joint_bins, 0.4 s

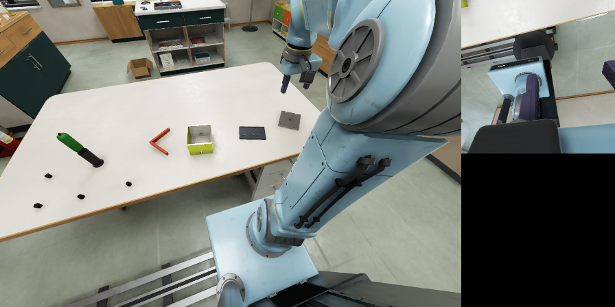R joints 23 -2 0 103 -28 94 -51, 384 -136 1131, 1 0 -100, 0 -100 0, 72. Torso joints 430. Base. Camera 9 163 1407, 55 -17 -81, -30 -95 0

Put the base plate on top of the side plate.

129 132 127 127 129 125 128 113 128 128 128 128
